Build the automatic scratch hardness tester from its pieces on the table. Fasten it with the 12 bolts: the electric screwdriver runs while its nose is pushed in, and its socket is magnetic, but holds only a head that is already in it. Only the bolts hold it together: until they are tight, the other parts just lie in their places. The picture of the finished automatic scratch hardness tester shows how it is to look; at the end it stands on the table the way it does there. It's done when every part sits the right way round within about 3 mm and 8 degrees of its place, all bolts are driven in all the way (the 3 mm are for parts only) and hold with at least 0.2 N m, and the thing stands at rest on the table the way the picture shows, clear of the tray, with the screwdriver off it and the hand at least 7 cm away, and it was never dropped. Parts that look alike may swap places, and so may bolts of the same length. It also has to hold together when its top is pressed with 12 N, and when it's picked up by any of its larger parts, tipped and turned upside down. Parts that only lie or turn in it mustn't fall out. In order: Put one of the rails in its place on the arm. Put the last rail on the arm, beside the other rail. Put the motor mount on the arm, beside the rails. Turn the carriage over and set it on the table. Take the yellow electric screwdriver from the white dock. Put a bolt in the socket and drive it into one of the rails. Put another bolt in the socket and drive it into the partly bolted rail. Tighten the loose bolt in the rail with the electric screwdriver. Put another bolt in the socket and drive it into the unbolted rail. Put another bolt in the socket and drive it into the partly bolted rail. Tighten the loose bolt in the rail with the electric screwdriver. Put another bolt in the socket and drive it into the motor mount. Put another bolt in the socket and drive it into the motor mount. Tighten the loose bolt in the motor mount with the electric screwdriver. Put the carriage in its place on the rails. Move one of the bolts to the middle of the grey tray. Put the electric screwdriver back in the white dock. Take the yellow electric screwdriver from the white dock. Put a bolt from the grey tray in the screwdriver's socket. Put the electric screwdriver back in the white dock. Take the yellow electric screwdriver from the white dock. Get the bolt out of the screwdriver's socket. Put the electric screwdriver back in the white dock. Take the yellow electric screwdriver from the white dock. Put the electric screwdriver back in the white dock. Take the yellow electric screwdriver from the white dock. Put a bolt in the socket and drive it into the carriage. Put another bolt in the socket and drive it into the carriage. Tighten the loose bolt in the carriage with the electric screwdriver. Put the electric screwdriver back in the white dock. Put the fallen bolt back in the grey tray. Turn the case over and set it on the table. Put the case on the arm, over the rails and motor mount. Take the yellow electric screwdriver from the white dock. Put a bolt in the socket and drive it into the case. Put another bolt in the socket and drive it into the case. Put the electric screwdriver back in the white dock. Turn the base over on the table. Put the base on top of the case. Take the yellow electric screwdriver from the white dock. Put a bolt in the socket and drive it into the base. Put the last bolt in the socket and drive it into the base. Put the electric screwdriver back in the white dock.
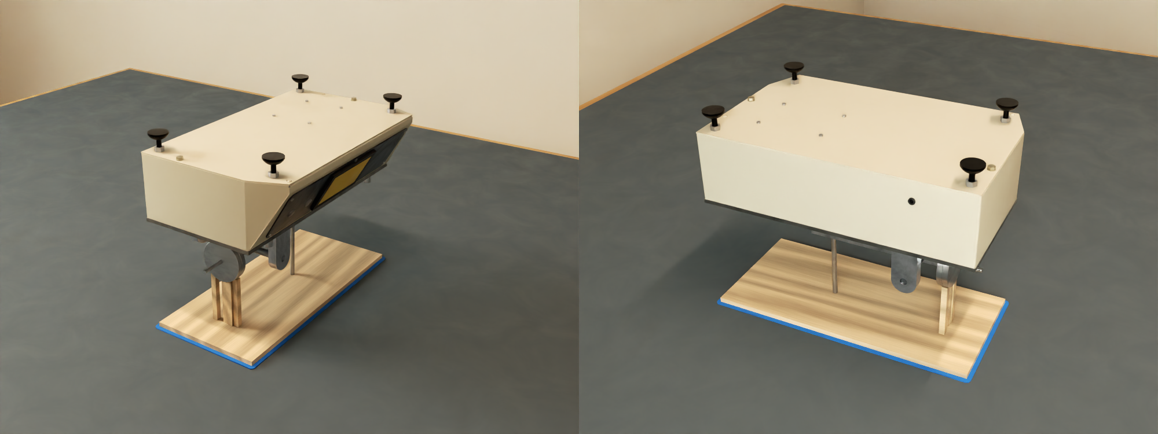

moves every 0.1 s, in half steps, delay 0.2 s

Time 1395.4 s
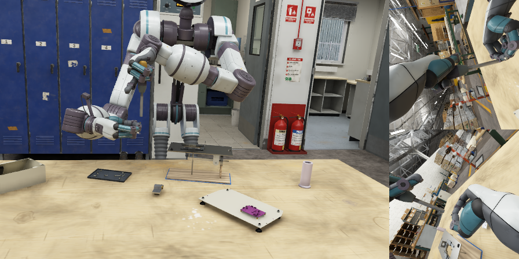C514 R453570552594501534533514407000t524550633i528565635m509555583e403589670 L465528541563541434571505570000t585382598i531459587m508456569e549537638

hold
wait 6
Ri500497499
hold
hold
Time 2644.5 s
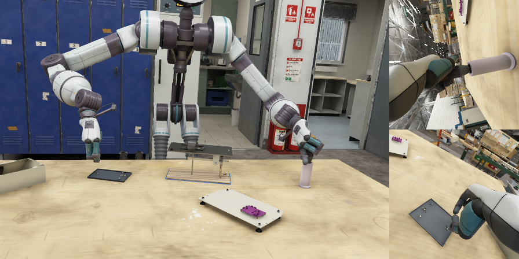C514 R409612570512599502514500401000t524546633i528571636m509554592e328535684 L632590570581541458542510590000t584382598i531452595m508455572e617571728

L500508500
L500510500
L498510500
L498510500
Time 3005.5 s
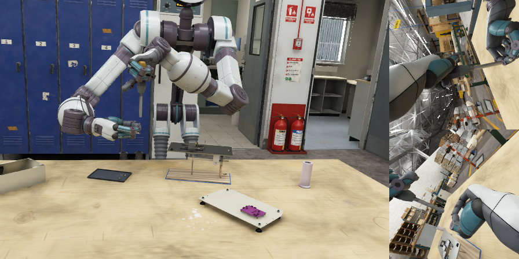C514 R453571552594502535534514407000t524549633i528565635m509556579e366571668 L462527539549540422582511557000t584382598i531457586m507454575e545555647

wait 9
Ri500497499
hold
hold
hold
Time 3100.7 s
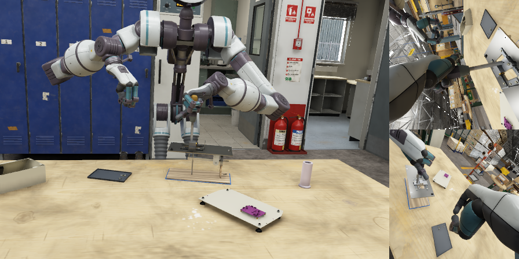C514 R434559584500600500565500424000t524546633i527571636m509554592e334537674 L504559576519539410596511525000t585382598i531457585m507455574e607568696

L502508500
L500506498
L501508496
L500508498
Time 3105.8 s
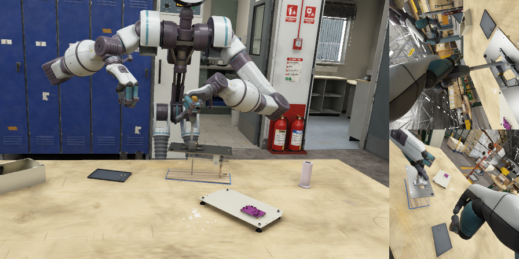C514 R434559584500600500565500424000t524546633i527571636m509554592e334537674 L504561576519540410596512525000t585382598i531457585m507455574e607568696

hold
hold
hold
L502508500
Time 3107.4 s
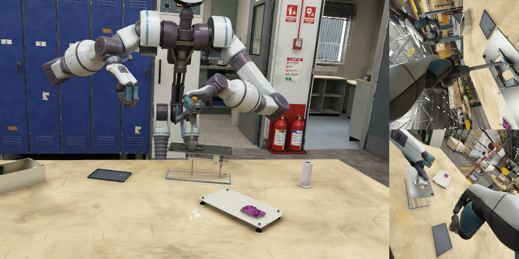C514 R434559584500600500565500424000t524546633i527571636m509554592e334537674 L504561576519540410596512525000t584382598i531457585m507455574e607568697

Li500499495m501497495
hold
hold
Li501499494
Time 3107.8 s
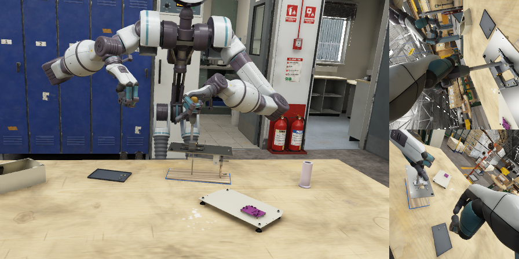C514 R434559584500600500565500424000t524546633i527571636m509554592e334537674 L504561576519540410596512525000t584382598i531458585m507455574e606569697

hold
hold
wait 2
L502502498
L502498498500500500500
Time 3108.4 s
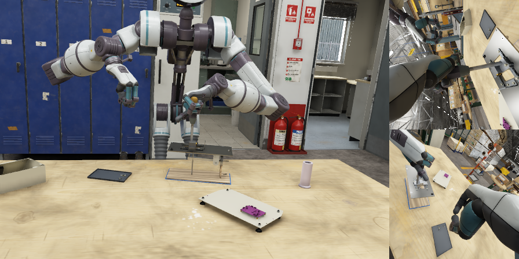C514 R434559584500600500565500424000t524546633i527571636m509554592e334537674 L504561576519540410596512525000t585382598i531458585m507455574e607568697

L500498498
L500500500
hold
hold
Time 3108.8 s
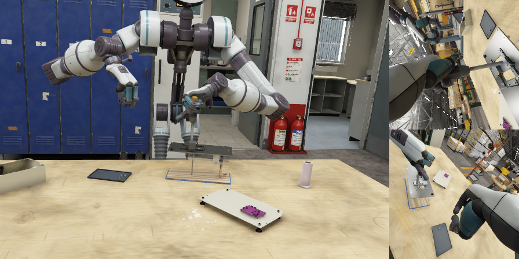C514 R434559583500600500565500424000t524546633i527571636m509554592e334537674 L504561576519540410596512525000t585382598i531458585m507455574e607568696

hold
hold
hold
hold
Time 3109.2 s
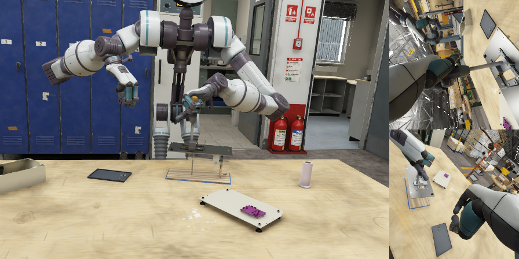C514 R434559584500600500565500424000t524546633i527571636m509554592e334537674 L504561576519540410596512525000t585382598i531458585m507455574e607568696

hold
hold
hold
hold
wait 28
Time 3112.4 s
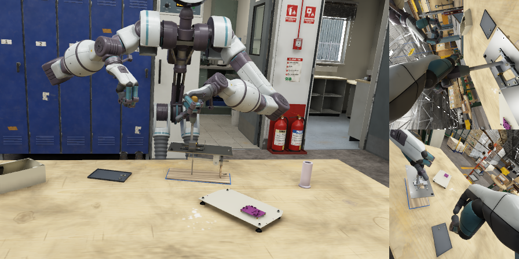C514 R434559584500600500565500424000t524546633i527571636m509554592e334537674 L504561576519540410596512525000t585382598i531458585m507455574e607568696

hold
hold
hold
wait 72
L500498498
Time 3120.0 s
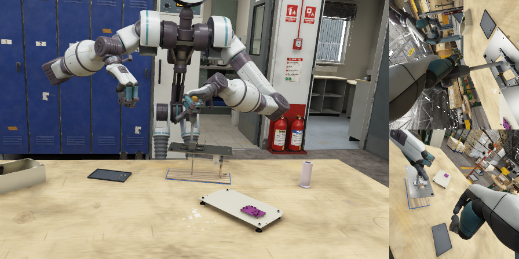C514 R434559584500600500565500424000t524546633i527571636m509554592e334537674 L504561576519540410596512525000t585382598i531458585m507455574e607568696

L500494498502500500500
L506488503
L512482511
L515486515
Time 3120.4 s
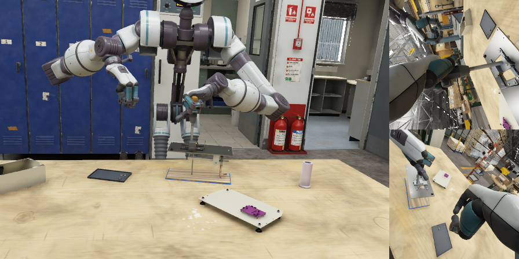C514 R434560584500600500565500424000t524546633i527571636m509554592e334537674 L505561576519540410596512525000t585382598i531458585m507455574e607568696

L514492513
L509496508
L504498503
hold
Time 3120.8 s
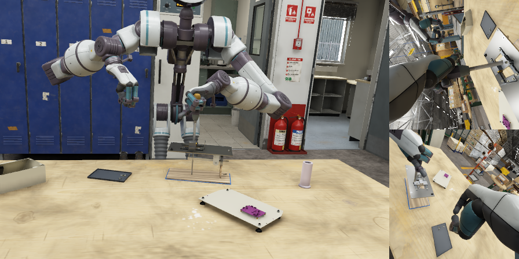C514 R435559584500600500565500424000t524546633i527571636m509554592e334537674 L507558578519540410596512525000t585382598i531458585m507455574e610566698

hold
hold
hold
hold
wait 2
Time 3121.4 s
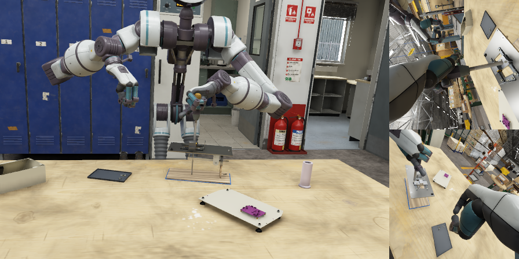C514 R434559584500600500565500424000t524546633i527571636m509554592e334537674 L508558578519540410596512525000t585382598i531458585m507455574e610566698

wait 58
L500502502
L500506502
L500508502
L500508502
hold
L500504500500500500500
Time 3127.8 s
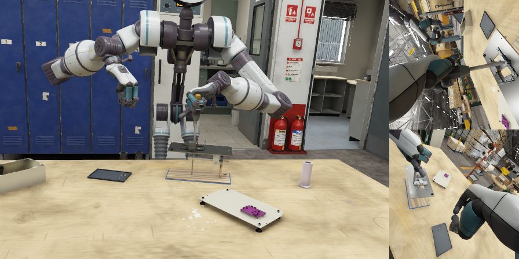C514 R434559584500600500565500424000t524546633i527571636m509554592e334537674 L508559578519540410596512525000t585382598i531458585m507455574e610566699

L500506500
L500510500498500500500
L500512500
L500512500
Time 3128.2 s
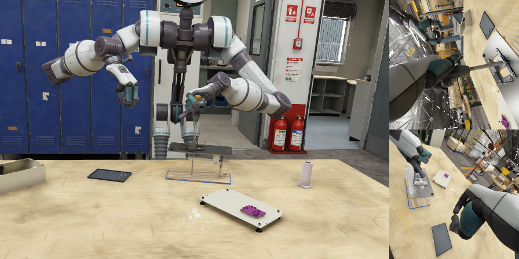C514 R434559584500600500565500424000t524546633i527571636m509554592e334537674 L508560579518540410596512525000t585382598i531458585m507455574e610567699

L502510502
L500508502
L498506498m500496495
L499506496498500498500
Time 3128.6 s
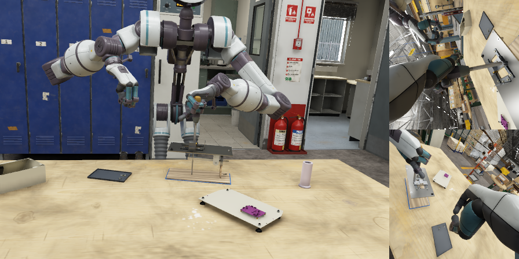C514 R434560584500600500565500424000t524546633i527571636m509554592e334537674 L508561579518540410596512525000t585382598i531458585m507455574e610567700

L502506498
L502506500
L500506500
hold
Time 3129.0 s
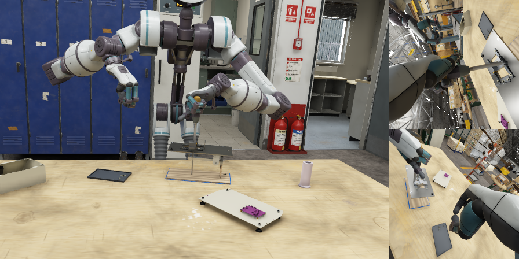C514 R434559584500600500565500424000t524546633i527571636m509554592e334537674 L507561579519540410596511525000t585382598i531458585m507455574e610567700

L502506500
hold
L500506500
hold
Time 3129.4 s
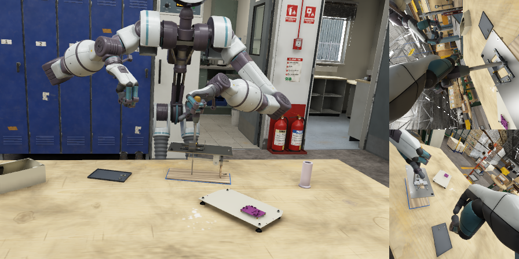C514 R434559584500600500565500424000t524546633i527571636m509554592e334537674 L508561579519540410596512525000t585382598i531458585m507455573e610567700

L500506498
hold
hold
L502506500
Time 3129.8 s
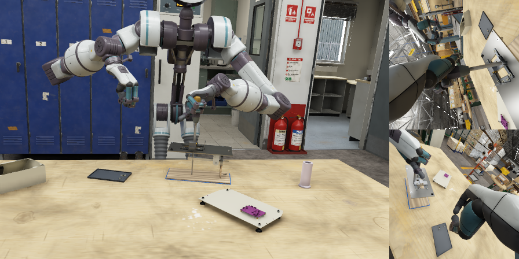C514 R434559584500600500565500424000t524546633i527571636m509554592e334537674 L508561579519540410596512525000t585382598i531458585m507455573e610567700

hold
hold
hold
hold
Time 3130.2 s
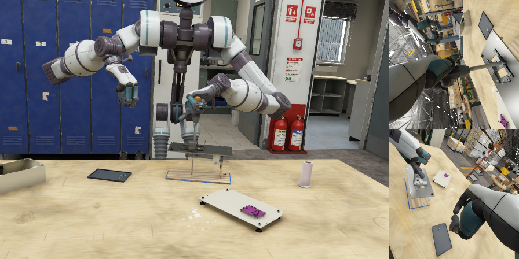C514 R434559584500600500565500424000t524546633i527571636m509554592e334537674 L508561579519540410596512525000t585382598i531458585m507455573e610567700

hold
hold
Li500499495
hold
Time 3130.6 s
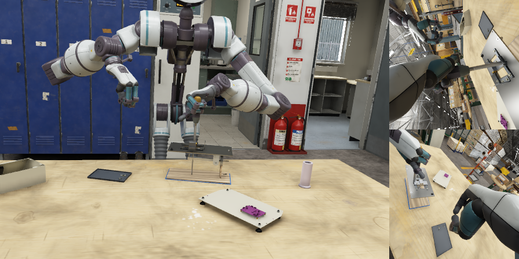C514 R434559584500600500565500424000t524546633i527571636m509554592e334537674 L508561579519540410596512526000t584382598i531458584m507456573e609568700

hold
hold
hold
hold
Li501499494
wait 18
L500502498500500500500
L500498498
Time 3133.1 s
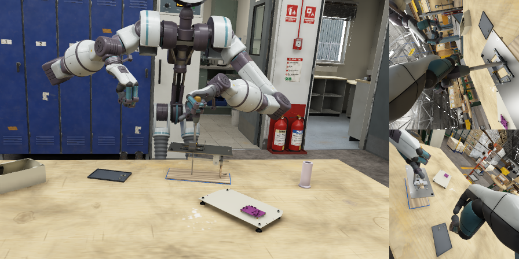C514 R434559584500600500565500424000t524546633i527571636m509554592e334537674 L508561579519540410596512525000t584382598i531458584m507456573e610568700

hold
L500500500500500500500
hold
hold
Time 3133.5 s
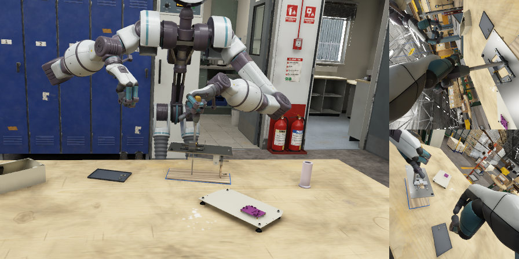C514 R434559584500600500565500424000t524546633i527571636m509554592e334537674 L508561579519540410596512525000t585382598i531458584m507456573e610567700

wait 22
L500496500
L500494500
L500484500
L500476500
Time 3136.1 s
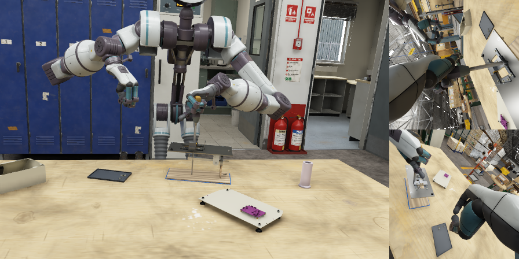C514 R434559584500600500565500424000t524546633i527571636m509554592e334537674 L508561579519540410596512525000t585382598i531458584m507456573e610567700

L500468500
L500472502
L500472500
L498480500
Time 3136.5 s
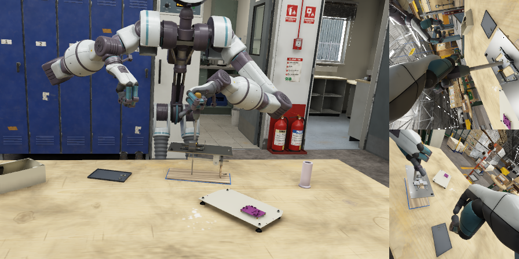C514 R434559584500600500565500424000t524546633i527571636m509554592e334537674 L508556579519540410596512525000t585382598i531458584m507456573e610566698

L498488502502500500500
hold
hold
hold
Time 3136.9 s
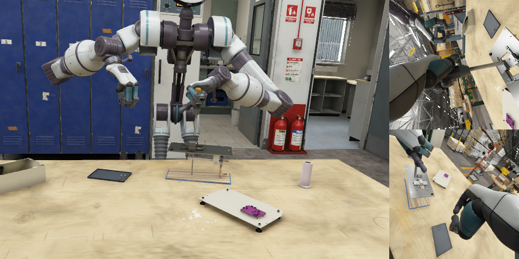C514 R434559583500600500565500424000t524546633i527571636m509554592e334537674 L507552579519540410596512525000t585382598i531458584m507456573e611564696

hold
hold
L500500500
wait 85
L500494500
L500490500
L504486501
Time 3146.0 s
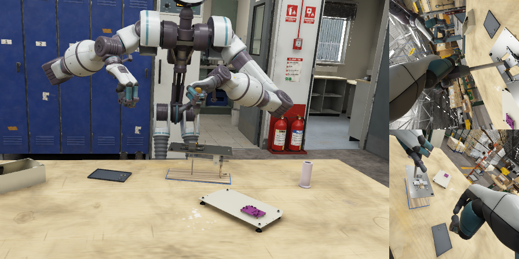C514 R434559584500600500565500424000t524546633i527571636m509554592e334537674 L507552579519540410596512525000t585382598i531458584m507456573e611564696

L508482502
L518480500502496500500
L527482497502494500500
L537486497502492500500
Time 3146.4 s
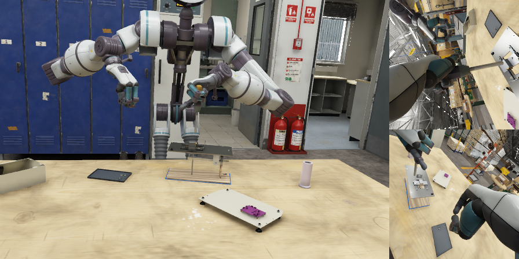C514 R434559583500600500565500424000t524546633i527571636m509554592e334537674 L509549579519540410596512526000t585382598i531458584m507456573e611563695

L545488497500490500500
L555496499500488500500
L564502498502486500500
L570504495502486500500
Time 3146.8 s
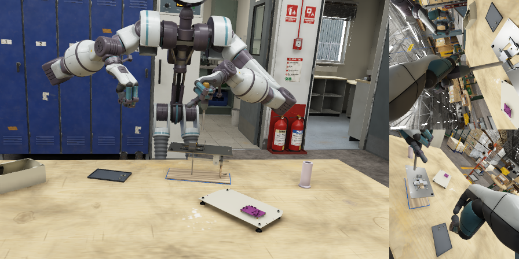C514 R434559583500600500565500424000t524546633i527571636m509554592e334537674 L517546578525540412594512532000t585382598i531458584m507456573e614561697

L574508494500484500500e526488532
L575508492500484500500
L573508492500484500500
L573506494500484500500
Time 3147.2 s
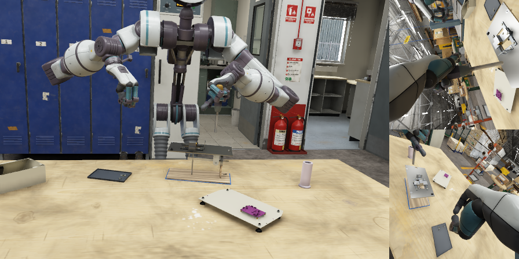C514 R434560584500600500565500424000t524546633i527571636m509554592e334537674 L533548577534540415590512542000t585382598i531458584m507456573e620559703

L572508496502484500500
L573504494500484500500
L572504496500484498500
L572506496502484500500
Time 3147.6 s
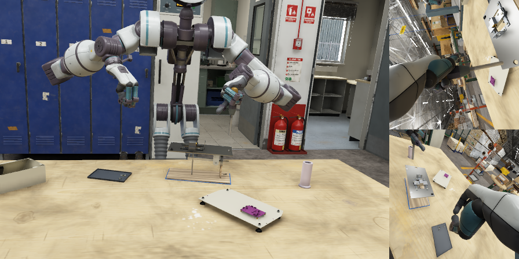C514 R434559584500600500565500424000t524546633i527571636m509554592e334537674 L549549576543540419585512551000t585382598i531458584m507456573e624557710

L574506494502484500500
L574508494500484500500
L572510496500484500500
L572510496500484500500
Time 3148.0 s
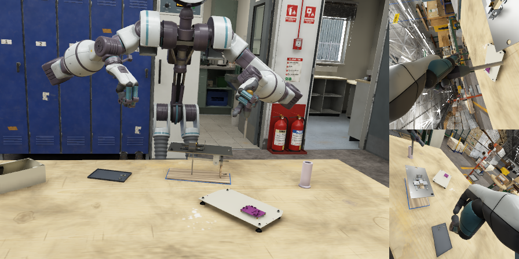C514 R434559583500600500565500424000t524546633i527571636m509554592e334537674 L565551575552541425579512561000t585382598i531458584m507456573e627555715

L573510494502482500500
L573506494500484500500
L571506493500484500500
L573508494500484500500
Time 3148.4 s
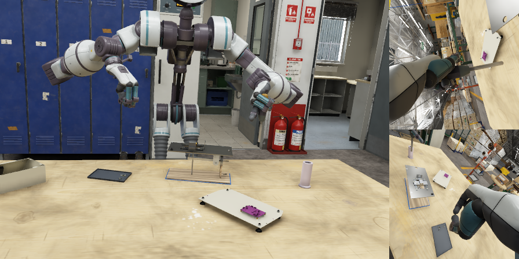C514 R434559584500600500565500424000t524546633i527571636m509554592e334537674 L581553573560541431571512569000t585382598i531458584m507456573e629554720

L571508493502484500500e508492510
L573508492502484500500
L573508492500484500500
L573510492500484500500
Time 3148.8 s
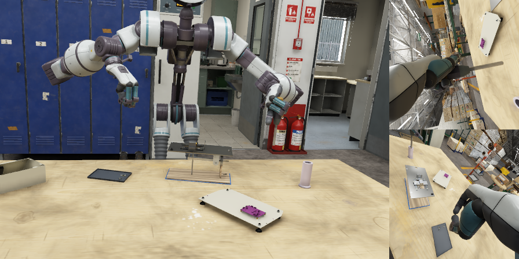C514 R434559584500600500565500424000t524546633i527571636m509554592e334537674 L597555572568541439563511577000t585382598i531458584m507456573e631553723

L573508492500484500500
L573510494500484500500
L571512493502486500500e506494503
L564512494502486500500
